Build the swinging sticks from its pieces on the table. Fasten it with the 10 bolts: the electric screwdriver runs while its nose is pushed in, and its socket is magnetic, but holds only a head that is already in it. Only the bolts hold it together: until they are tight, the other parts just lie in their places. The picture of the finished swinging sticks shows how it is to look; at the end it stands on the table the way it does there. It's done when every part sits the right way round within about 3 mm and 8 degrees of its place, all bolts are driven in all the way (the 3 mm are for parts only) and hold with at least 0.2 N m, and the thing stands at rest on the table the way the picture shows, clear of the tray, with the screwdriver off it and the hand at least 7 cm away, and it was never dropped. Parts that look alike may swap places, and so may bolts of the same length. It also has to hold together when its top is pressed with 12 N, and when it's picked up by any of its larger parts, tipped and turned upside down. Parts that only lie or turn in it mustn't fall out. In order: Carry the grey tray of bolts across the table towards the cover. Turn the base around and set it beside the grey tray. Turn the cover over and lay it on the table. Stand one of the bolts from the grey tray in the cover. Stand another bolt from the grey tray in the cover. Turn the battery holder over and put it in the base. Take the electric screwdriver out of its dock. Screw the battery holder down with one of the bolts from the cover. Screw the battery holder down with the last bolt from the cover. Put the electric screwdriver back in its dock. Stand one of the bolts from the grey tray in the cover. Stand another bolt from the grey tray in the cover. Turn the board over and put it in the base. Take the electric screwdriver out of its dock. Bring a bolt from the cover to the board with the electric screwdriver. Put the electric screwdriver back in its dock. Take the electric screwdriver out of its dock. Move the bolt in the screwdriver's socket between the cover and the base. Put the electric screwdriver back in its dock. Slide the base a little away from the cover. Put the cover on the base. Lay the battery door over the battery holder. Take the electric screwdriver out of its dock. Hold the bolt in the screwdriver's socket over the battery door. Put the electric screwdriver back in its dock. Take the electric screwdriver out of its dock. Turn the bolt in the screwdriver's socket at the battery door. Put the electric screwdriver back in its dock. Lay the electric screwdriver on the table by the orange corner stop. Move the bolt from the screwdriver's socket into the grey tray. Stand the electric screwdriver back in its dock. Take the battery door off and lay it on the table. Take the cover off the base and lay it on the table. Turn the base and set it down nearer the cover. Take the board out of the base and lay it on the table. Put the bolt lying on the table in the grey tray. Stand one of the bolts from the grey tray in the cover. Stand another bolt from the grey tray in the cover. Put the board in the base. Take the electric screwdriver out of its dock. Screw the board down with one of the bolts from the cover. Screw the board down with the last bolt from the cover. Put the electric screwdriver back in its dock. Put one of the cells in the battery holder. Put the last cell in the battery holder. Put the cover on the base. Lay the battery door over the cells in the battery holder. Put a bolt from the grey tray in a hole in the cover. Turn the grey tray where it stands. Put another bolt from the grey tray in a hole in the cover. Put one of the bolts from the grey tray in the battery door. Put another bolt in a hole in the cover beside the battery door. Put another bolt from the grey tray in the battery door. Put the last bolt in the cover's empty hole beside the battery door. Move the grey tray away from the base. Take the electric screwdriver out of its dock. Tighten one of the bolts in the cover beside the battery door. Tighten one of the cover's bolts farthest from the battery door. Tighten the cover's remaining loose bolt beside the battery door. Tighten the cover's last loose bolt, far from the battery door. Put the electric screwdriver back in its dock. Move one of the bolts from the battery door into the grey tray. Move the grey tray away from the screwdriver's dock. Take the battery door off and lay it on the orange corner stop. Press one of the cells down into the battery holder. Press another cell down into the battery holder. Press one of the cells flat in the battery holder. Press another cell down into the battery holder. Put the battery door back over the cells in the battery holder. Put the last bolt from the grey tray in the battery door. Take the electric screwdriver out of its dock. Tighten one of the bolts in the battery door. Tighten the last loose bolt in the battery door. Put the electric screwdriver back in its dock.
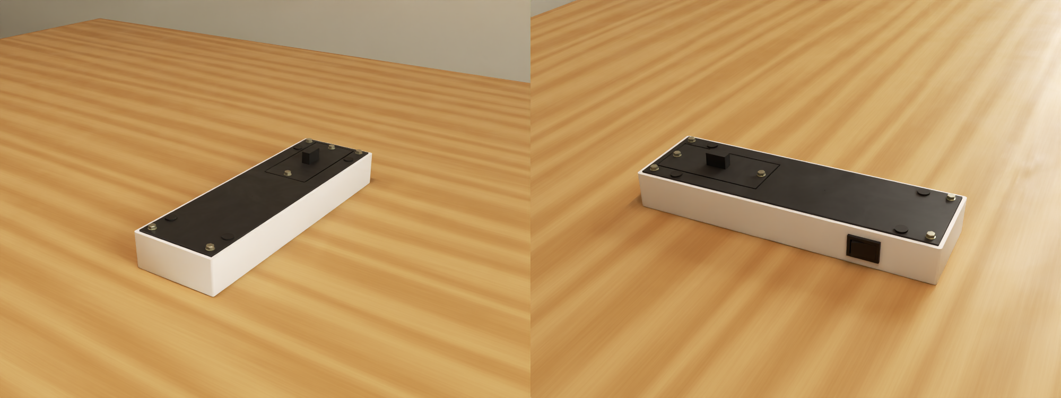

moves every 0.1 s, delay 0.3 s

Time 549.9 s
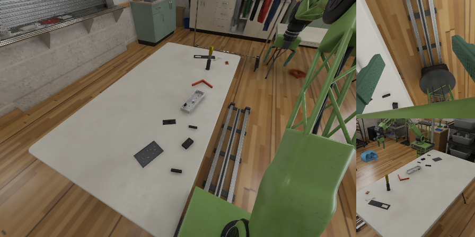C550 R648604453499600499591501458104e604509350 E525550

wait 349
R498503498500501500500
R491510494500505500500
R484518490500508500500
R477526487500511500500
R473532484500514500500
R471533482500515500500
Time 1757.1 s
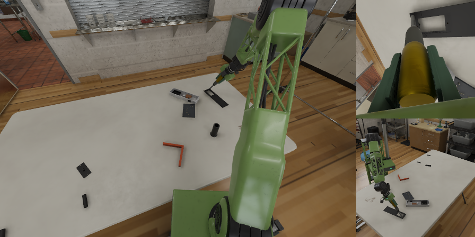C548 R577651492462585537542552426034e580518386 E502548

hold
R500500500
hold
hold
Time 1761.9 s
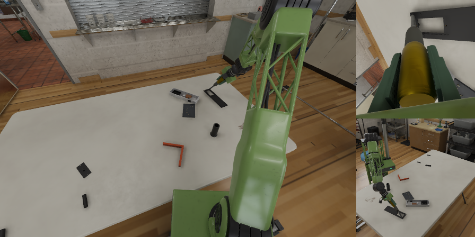C548 R579652490459581542540557429034e583517385 E502548

hold
hold
hold
hold
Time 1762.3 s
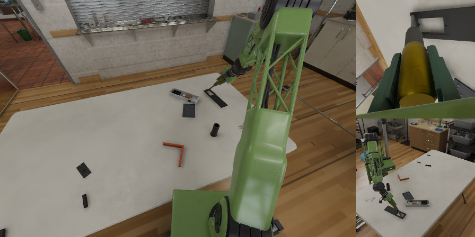C548 R579652490459581542540557429034e583517385 E502548

hold
hold
hold
hold
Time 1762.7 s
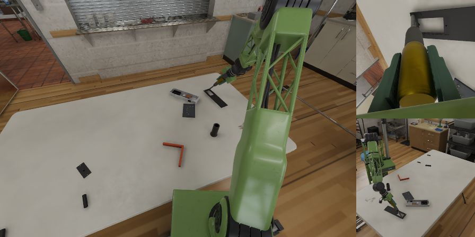C548 R579652490459581542540557429034e583517385 E502548

hold
hold
hold
hold
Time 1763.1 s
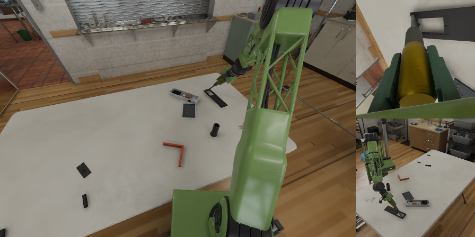C548 R579652490459581542540557429034e583517385 E502548

hold
hold
hold
hold
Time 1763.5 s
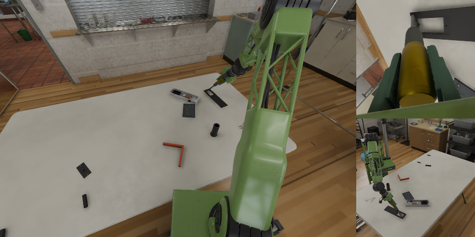C548 R579652490459581542540557429034e583517385 E502548

hold
hold
hold
hold
hold
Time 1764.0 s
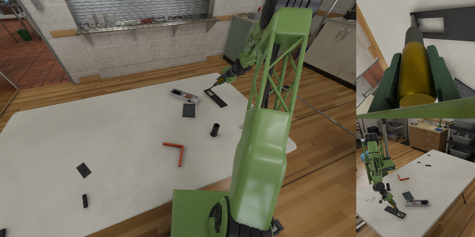C548 R579652490459581542540557429034e583517385 E502548

hold
hold
hold
hold
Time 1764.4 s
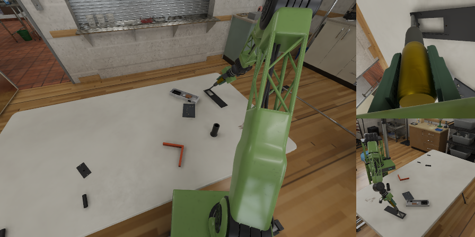C548 R579652490459581542540557429034e583517385 E502548

hold
hold
hold
hold
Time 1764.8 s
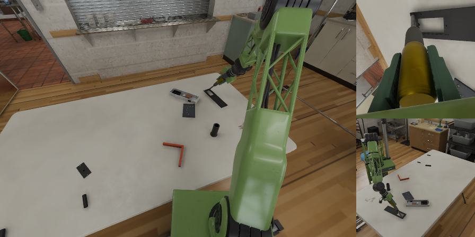C548 R579652490459581542540557429034e583517385 E502548

hold
hold
hold
hold
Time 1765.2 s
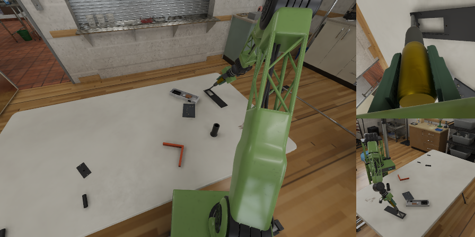C548 R579652490459581542540557429034e583517385 E502548

hold
hold
hold
hold
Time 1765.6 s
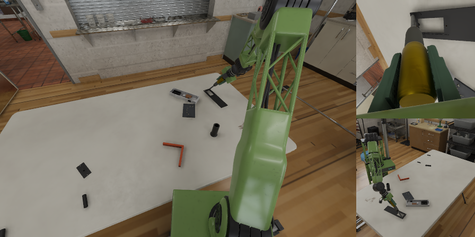C548 R579652490459581542540557429034e583517385 E502548

hold
hold
hold
R499497502498500499500
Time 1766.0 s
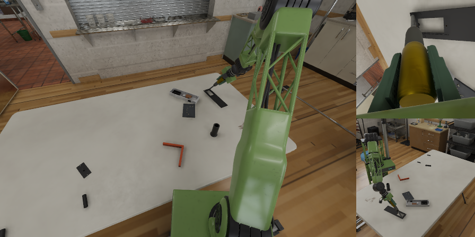C548 R579652490459581542540557429034e583517385 E502548

R497494506495500497500
R494493509492500496500
R493493512491500495500
R493493513490500495500
